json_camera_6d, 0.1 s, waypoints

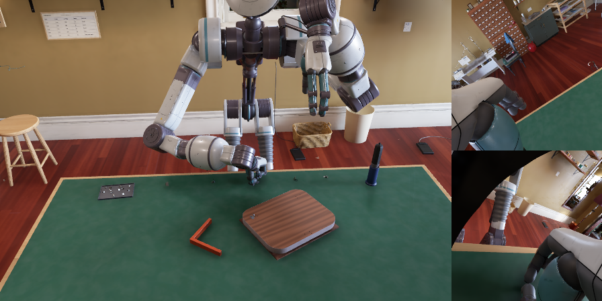R 140 137 1704, 9 80 60, 59 -52 62, 0, tips 24 44 133, 27 69 136, 9 54 86. L 243 -148 1076, 2 84 54, -2 -53 84, 119, tips 21 14 152, 30 -130 154, 6 -130 154. Base. Camera 1795, -3 -85 -53
{"right": {"position": [0.140, 0.137, 1.704], "rotation": [-0.803, -0.299, 0.516, 0.590, -0.522, 0.615], "gripper": 0.000, "thumb": [0.024, 0.044, 0.133], "index": [0.027, 0.069, 0.136], "middle": [0.009, 0.054, 0.086]}, "left": {"position": [0.243, -0.148, 1.076], "rotation": [-0.999, 0.031, -0.006, -0.022, -0.535, 0.845], "gripper": 0.119, "thumb": [0.021, 0.014, 0.152], "index": [0.030, -0.130, 0.154], "middle": [0.006, -0.130, 0.154]}, "base": [0.000, 0.000, 0.000]}

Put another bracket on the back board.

{"right": {"position": [0.140, 0.136, 1.704], "rotation": [-0.800, -0.302, 0.519, 0.594, -0.521, 0.613], "gripper": 0.000, "thumb": [0.025, 0.048, 0.131], "index": [0.028, 0.065, 0.134], "middle": [0.009, 0.054, 0.081]}, "left": {"position": [0.243, -0.148, 1.076], "rotation": [-0.999, 0.033, -0.006, -0.022, -0.533, 0.846], "gripper": 0.119, "thumb": [0.021, 0.014, 0.152], "index": [0.030, -0.130, 0.154], "middle": [0.006, -0.130, 0.154]}, "base": [0.000, 0.000, 0.000]}
